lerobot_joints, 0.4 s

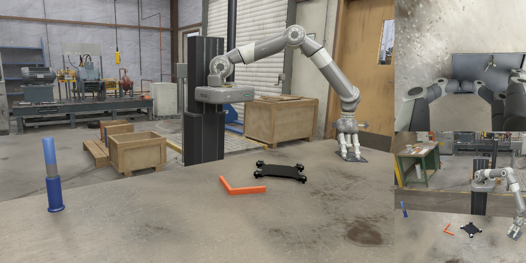R joints -46 62 -10 80 1 45 62, 548 406 10, 0 -1 -100, 74 -67 1, 2, tips 0 -14 157, 30 115 165, 0 12 160, -30 118 162. Torso joints 795. Base. Camera 1328 -952 426, -83 52 -22, 53 85 0
{"j1.pos": -46.3, "j2.pos": 62.0, "j3.pos": -9.7, "j4.pos": 80.0, "j5.pos": 1.4, "j6.pos": 45.5, "j7.pos": 62.0, "grip.pos": 1, "thumb_x.pos": 0.0, "thumb_y.pos": -13.9, "thumb_z.pos": 157.3, "index_x.pos": 30.3, "index_y.pos": 115.2, "index_z.pos": 165.0, "middle_x.pos": 0.0, "middle_y.pos": 11.5, "middle_z.pos": 160.0, "ring_x.pos": -30.3, "ring_y.pos": 117.5, "ring_z.pos": 162.3, "t1.pos": 794.7, "forward.pos": 0.0, "left.pos": 0.0, "turn_left.pos": 0.0}

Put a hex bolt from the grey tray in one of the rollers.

{"j1.pos": -46.4, "j2.pos": 61.4, "j3.pos": -9.8, "j4.pos": 80.3, "j5.pos": 1.2, "j6.pos": 45.8, "j7.pos": 61.9, "grip.pos": 0, "thumb_x.pos": 0.0, "thumb_y.pos": -12.7, "thumb_z.pos": 157.5, "index_x.pos": 30.3, "index_y.pos": 119.3, "index_z.pos": 161.3, "middle_x.pos": 0.0, "middle_y.pos": 9.0, "middle_z.pos": 158.7, "ring_x.pos": -30.3, "ring_y.pos": 114.4, "ring_z.pos": 164.5, "t1.pos": 794.7, "forward.pos": 0.0, "left.pos": 0.0, "turn_left.pos": 0.0}
